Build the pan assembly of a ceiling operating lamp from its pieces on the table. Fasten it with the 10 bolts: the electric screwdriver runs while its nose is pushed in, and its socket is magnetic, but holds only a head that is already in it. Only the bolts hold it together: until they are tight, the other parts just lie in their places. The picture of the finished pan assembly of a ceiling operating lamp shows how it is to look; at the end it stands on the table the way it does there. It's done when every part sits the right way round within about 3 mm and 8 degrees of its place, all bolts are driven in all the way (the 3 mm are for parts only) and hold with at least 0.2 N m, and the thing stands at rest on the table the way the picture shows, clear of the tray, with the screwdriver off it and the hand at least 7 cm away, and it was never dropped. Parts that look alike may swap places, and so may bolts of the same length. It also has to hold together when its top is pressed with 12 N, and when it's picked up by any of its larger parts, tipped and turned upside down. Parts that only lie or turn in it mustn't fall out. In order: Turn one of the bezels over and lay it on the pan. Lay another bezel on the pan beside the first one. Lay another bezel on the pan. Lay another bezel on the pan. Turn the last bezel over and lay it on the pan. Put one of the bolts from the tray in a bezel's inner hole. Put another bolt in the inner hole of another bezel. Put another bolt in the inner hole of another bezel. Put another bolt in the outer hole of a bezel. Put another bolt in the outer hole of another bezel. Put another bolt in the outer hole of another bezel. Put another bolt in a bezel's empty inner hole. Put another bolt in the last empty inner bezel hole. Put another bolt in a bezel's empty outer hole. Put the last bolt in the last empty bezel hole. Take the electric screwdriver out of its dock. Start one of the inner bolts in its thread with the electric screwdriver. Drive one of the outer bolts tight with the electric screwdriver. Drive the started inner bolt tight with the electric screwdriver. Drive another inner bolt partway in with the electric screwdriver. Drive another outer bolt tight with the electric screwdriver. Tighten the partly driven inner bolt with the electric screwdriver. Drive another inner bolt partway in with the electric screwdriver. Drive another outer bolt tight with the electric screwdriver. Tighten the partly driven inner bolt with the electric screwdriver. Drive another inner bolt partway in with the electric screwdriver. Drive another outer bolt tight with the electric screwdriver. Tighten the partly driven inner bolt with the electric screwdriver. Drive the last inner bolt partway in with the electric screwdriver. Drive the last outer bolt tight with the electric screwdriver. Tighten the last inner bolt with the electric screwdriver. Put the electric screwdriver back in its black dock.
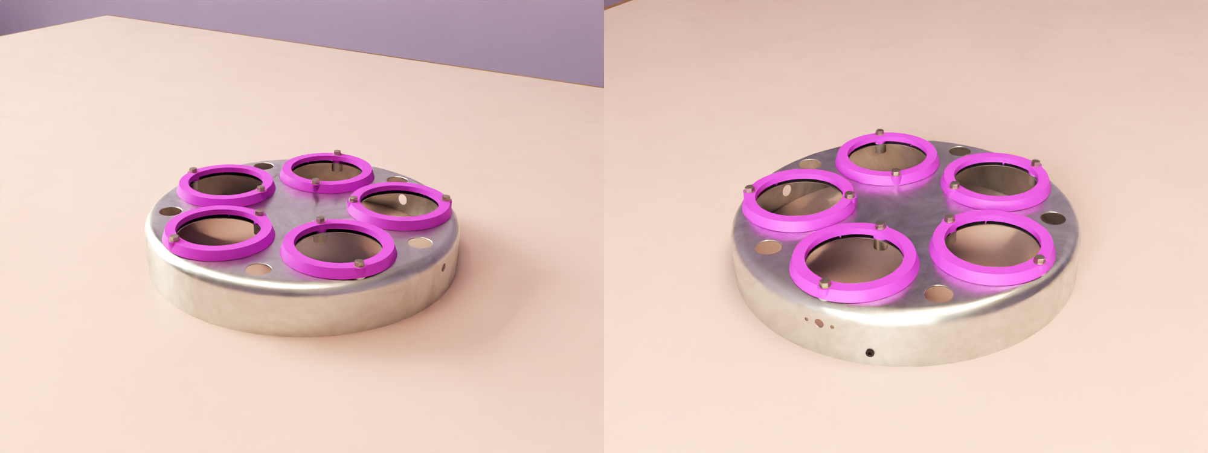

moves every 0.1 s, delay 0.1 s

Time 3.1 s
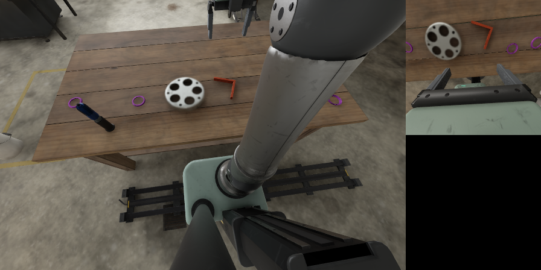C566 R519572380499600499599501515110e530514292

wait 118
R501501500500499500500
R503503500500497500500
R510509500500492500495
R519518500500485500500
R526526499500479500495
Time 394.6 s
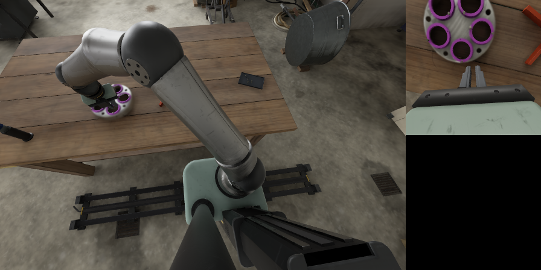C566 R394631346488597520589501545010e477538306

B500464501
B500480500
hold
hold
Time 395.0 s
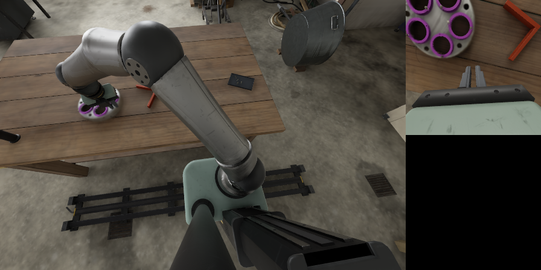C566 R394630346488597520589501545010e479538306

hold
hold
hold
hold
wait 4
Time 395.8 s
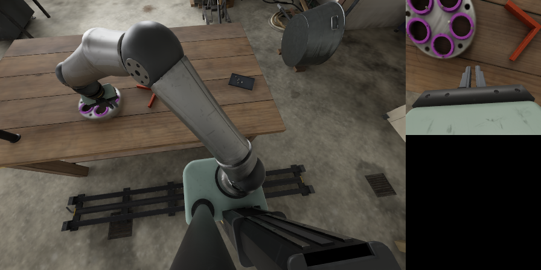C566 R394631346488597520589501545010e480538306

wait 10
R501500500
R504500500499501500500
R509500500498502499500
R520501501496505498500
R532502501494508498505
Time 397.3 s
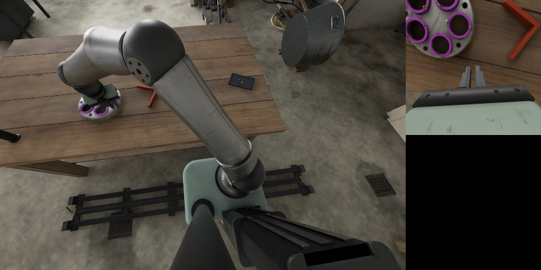C566 R397631346490598519590501543010e482536307

R543502502493511497500
R548502502491512497496
R549502500490513497500
R550502499490513497500
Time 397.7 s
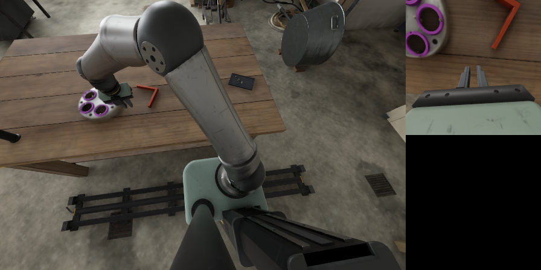C566 R413631348495599510595502530011e490531308

R550503499490512498500
R549504503490512499500
R547503507490513499500
R546502512490513499504
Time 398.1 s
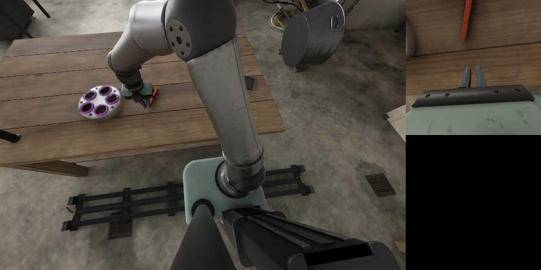C566 R437633349498600494600503508011e503526309

R547501515489513500500
R547500517489514500497
R548498518489514501500
R549497519490513502500
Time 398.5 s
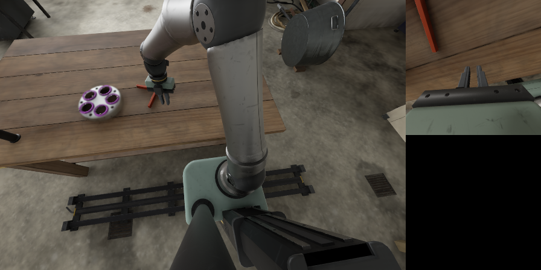C566 R455633355496598480599502489012e510525312

R551498519490513502500
R550500519490514502500
R547501520490514503500
R545500520490513504500
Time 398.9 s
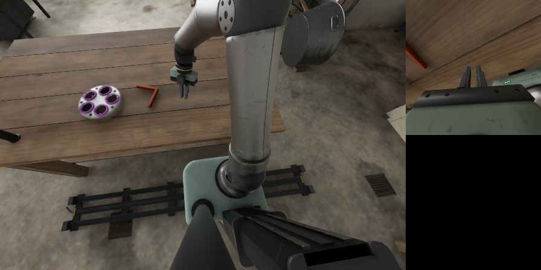C566 R477632364487594467595502468012e520525317

R545499520490513505500
R546497520491514505500
R545498521491513505500
R545499521491513505500
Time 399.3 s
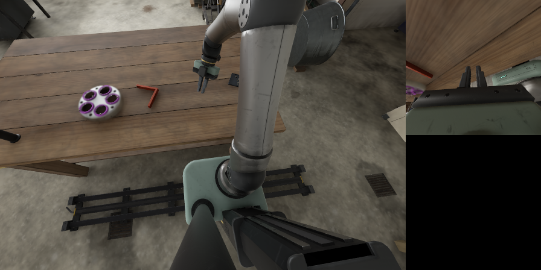C566 R500631375470586458585503447012e532531327

R545501521492514506500
R544501521492513507500
R541505525493513507500
R538509529493513507500
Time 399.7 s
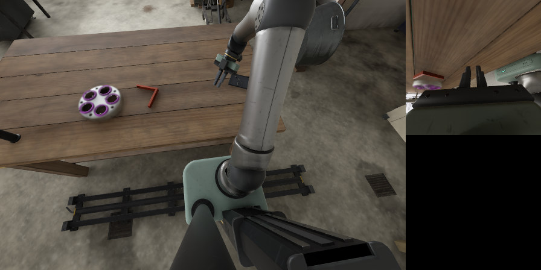C566 R517631383456577455574503432012e541536334

R537511532493512507500
R538512535494512507500
R538511537495513508500
R536511537495513508500
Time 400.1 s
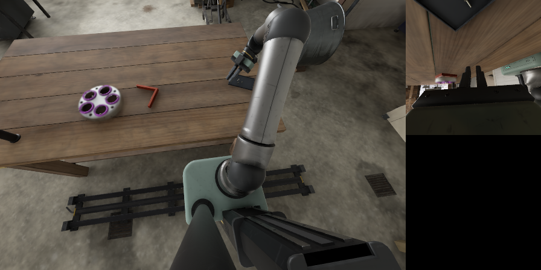C566 R534635398439567457559502419012e553552345

R534513536496512508500
R530513533496511507500
R523516526497509506500
R513518517499506505500
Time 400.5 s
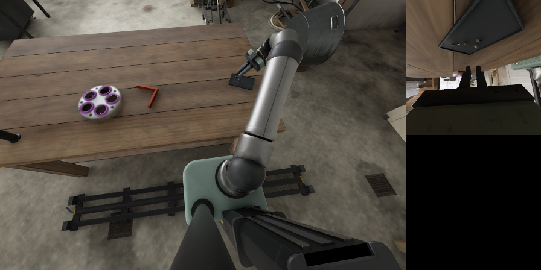C566 R550640414425556465543502410012e566575354

R504518507500504503500
R498517501
R496511499
R498505500
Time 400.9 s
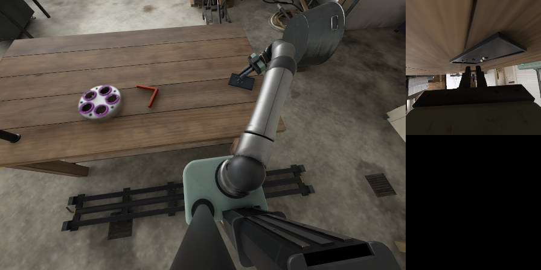C566 R553649418420552469537503407012e570587356

R499501500
hold
hold
hold
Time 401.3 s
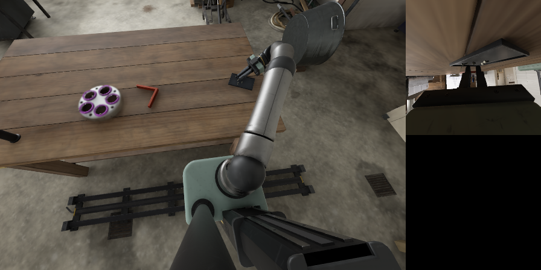C566 R553649418420552469537503407012e570587356

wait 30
R500502500
R500504499
R500505499499501500500
R500505500
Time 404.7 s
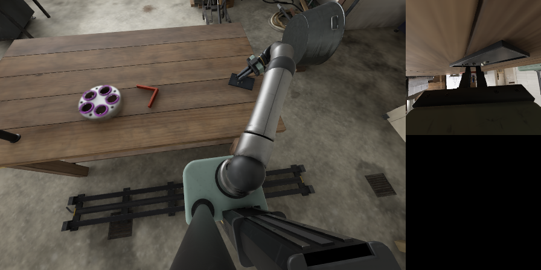C566 R553650418421552469537503407012e570587356

R500505500
R500504499
hold
hold
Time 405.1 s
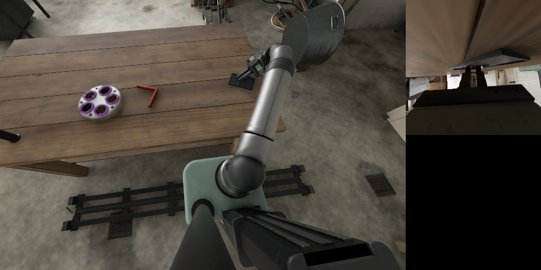C566 R553652418420552470537502407012e570588356

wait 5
R500501500500500499488
hold
hold
hold
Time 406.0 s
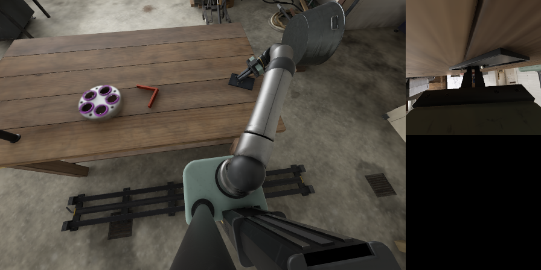C566 R553652418420553470537502407006e570588356

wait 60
R500500500
R500498500
R500491500
R500484500501500499500
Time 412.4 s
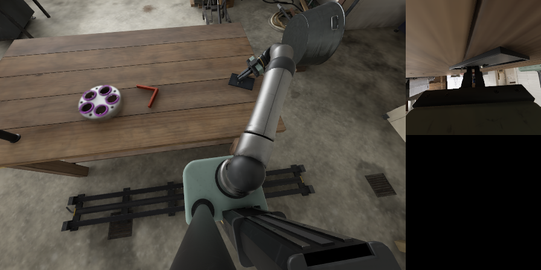C566 R553651418421553470537502407006e570587356

R500476500503500494500
R500471501505500489500
R500469501507500482500
R500472501509500477500
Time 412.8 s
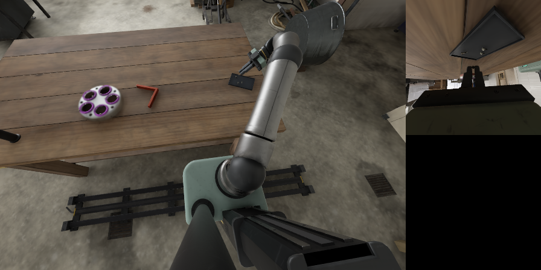C566 R553640418427563473537503407006e567576353

R500475500509499477500
R501480499507500481500
R501488499505500488500
R500494499503500493500
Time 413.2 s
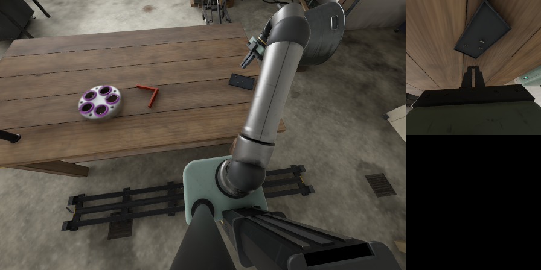C566 R553630418450585482537503407006e555554346

R501499500
R500499500
hold
hold
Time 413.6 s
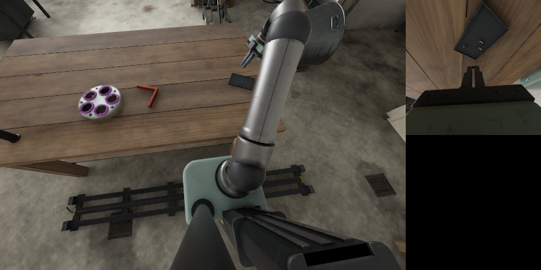C566 R553630418454587484538503407006e553551344

hold
B500502500
B500511500
B500524500
B500538500
B500549500
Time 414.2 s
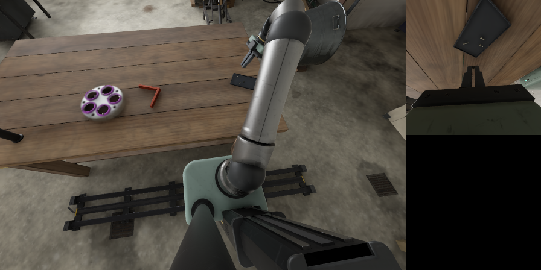C566 R553630418454587484538503407006e550551344

B500556501
B500559501
B500559500
B500554500
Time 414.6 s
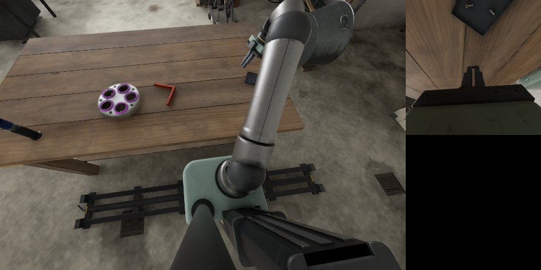C566 R553630418454587484538503407006e553551344

B500546500
B500536500
B500523500
hold
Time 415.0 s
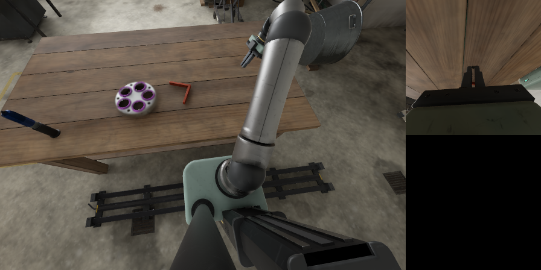C566 R553630418454587484538503407006e553551344

hold
hold
hold
hold
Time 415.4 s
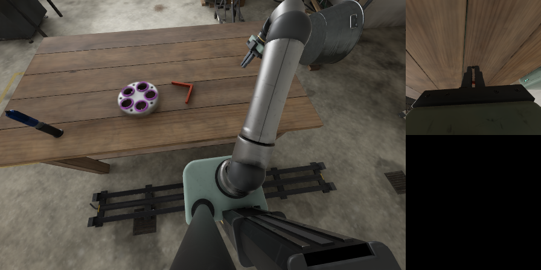C566 R553630418454587484538503407006e553551344

hold
hold
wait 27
R497500499500498500500
R492500497501495499500
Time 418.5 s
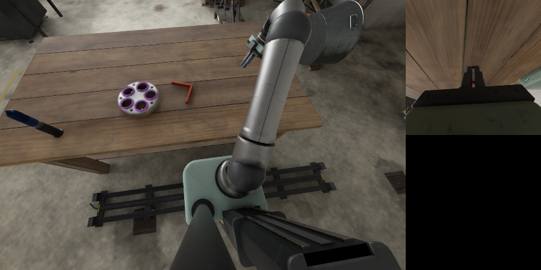C566 R553630417454587484538503407006e553551344

R480500494502489497500
R468500491504482496500
R457500490506476496500
R451500487507473496500
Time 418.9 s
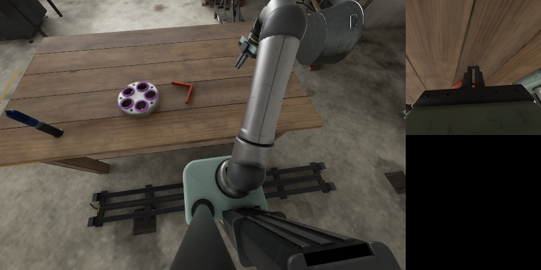C566 R542630414462590479557505418006e548548343

R449501486507471496500
R450502485508470496500
R452501484509470498500
R452500484509470499500
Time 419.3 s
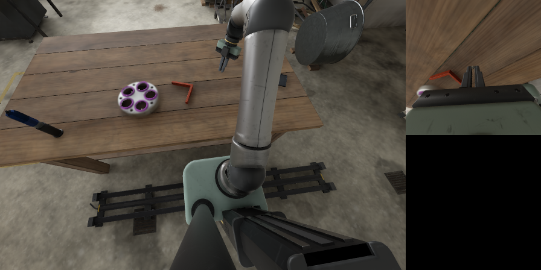C566 R519631407477594476587509451006e535540338

R452500485509470500500
R451500485508470502500
R451500485508469503500
R450501485508469504500
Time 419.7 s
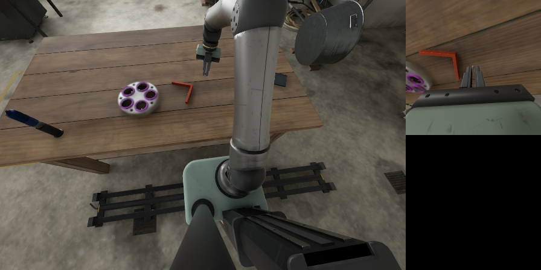C566 R498630398486597481599514498006e527535332

R450500486508469505500
R450499486507469505500
R450499485506469506500
R451499484506469508500
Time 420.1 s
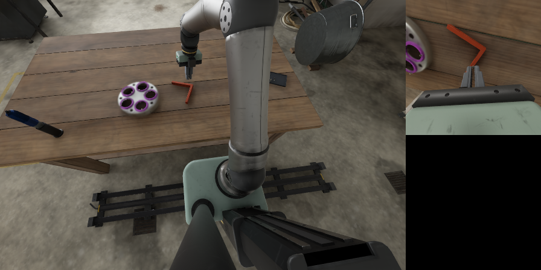C566 R476630391487598485587518545006e521533328

R452500484505469508500
R452501485504469508500
R452501485502469509500
R452501484501468510500
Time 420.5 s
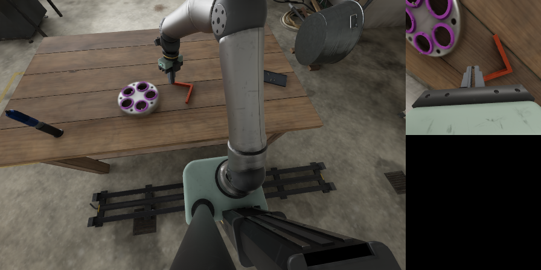C566 R454631382482597484548523585006e516535330

R452502485501468510500
R453502485500469509500
R454502485498469509500
R452503487497468509500
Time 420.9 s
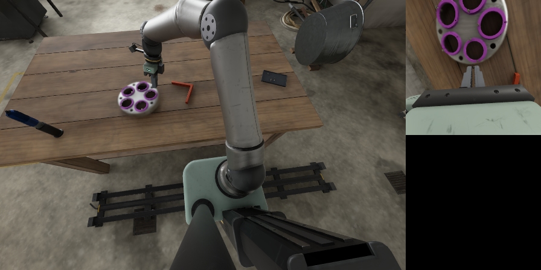C566 R434631376479594473499527596006e509544337

R451504488496468509500
R450505487496468508500
R456507488496472507500
R464510490496478505500
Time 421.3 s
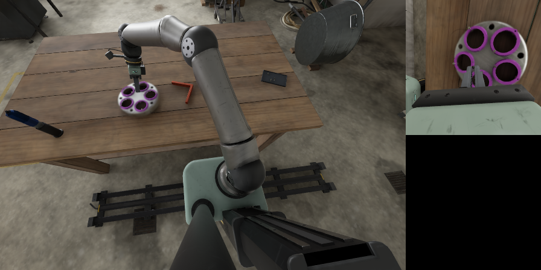C566 R416633372483590460456530585006e498558343

R478512494497486503500
R488514497499493501500
R496510499
R498507500
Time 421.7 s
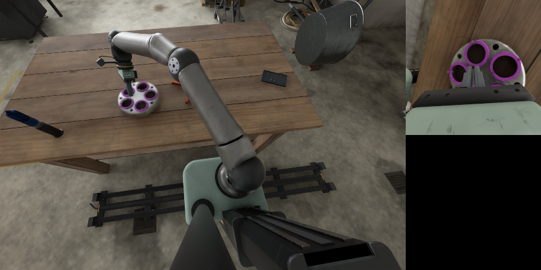C566 R408638370488588454440531574006e486573345

R500503501
hold
hold
hold
hold
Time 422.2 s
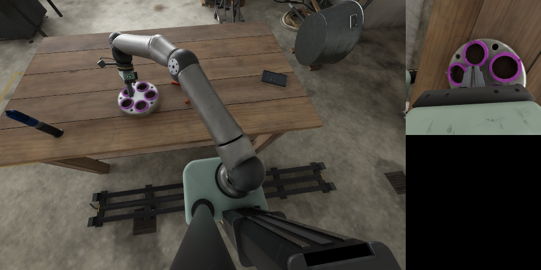C566 R408640370488588454440530574006e485574345

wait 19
R499502500
R499504499
R499506499
R500505499
R500504500
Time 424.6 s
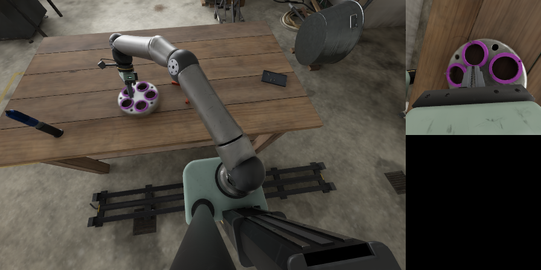C566 R408641370488588454440530574006e485574345

hold
hold
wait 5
R500501501
R500502501
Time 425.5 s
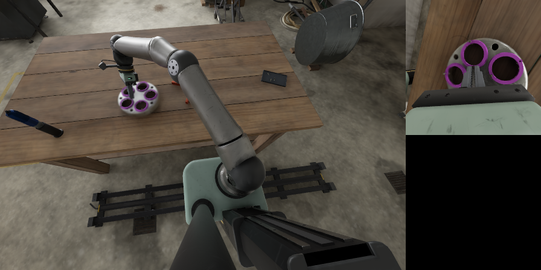C566 R408642370488588454440530574006e485575345

R500503500
R500503499
R500503500
R500502500
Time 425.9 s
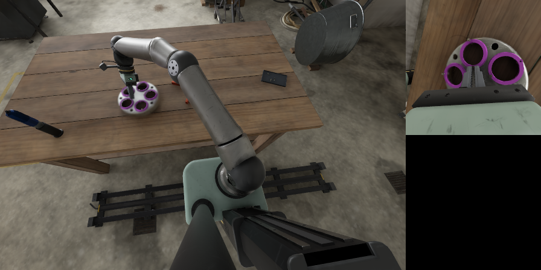C566 R408643370488588454440531574006e485575345

hold
hold
hold
hold
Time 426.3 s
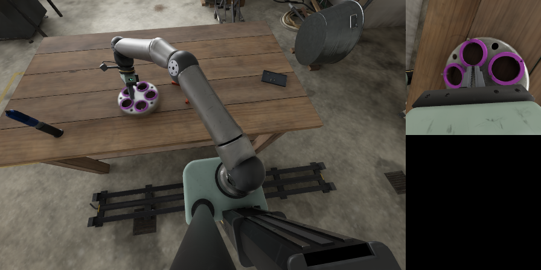C566 R408644370488588454440530574006e485576345

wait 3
R500500501
hold
R500500501
hold
hold
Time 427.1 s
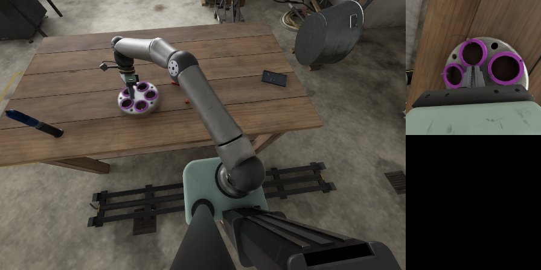C566 R408644370488588454440530574006e485576345

hold
hold
hold
hold
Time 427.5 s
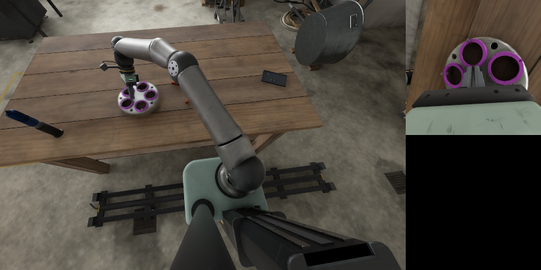C566 R408644370488588454440530574006e485576345

hold
hold
R500502500
R500503500
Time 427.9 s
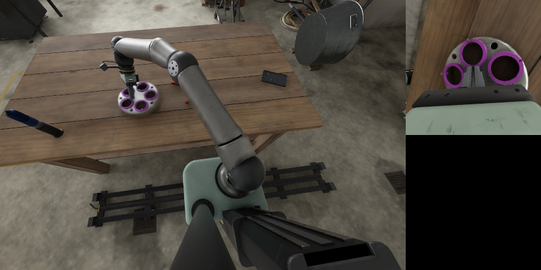C566 R408644370488588454440530574006e485576345

R501503500
R500502500
R499502499
hold
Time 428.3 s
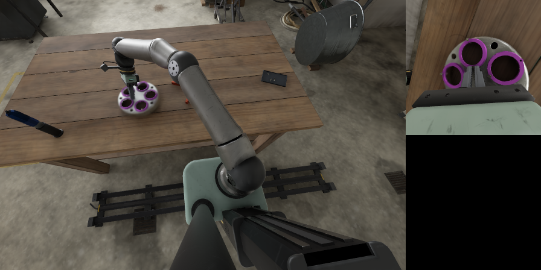C566 R408644370488588454440530574006e485576346

R500502499
R501502499
hold
R501502500
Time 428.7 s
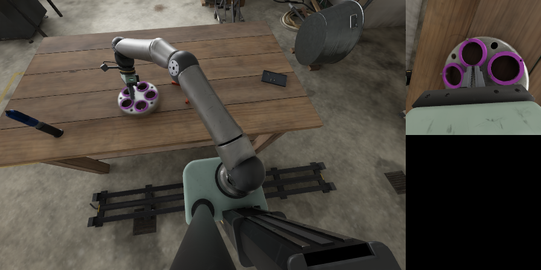C566 R408644370487588454440530574006e485576346

R500502500
R499502501
hold
hold
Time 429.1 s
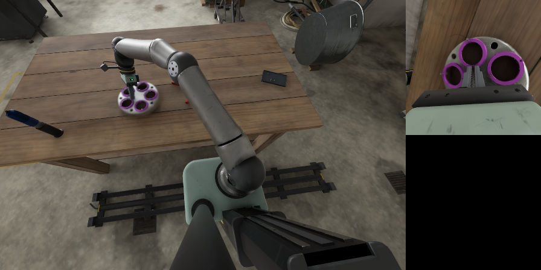C566 R408644370488588454440531574006e485577346

R500502500
hold
R500501500
hold
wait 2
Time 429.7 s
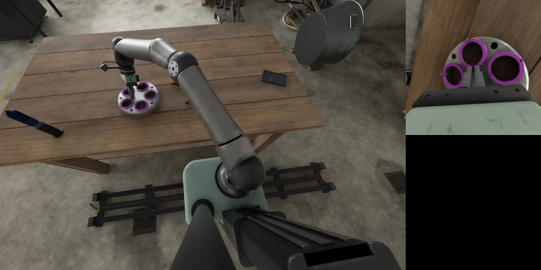C566 R408644370488588454440531574006e485576346

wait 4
R500501500500500500515
R500501500500500500505
R500501501
hold
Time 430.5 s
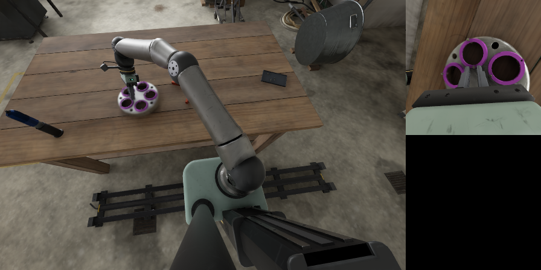C566 R408644370488588454440531574011e485576346

hold
hold
hold
hold
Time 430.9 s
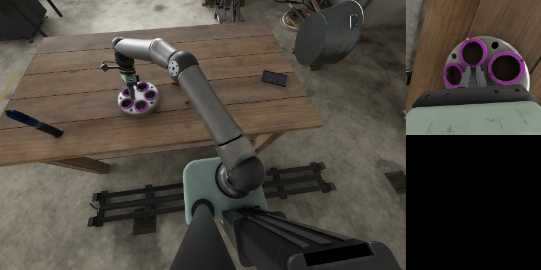C566 R408644370488588454440530574011e485576346

hold
hold
hold
hold
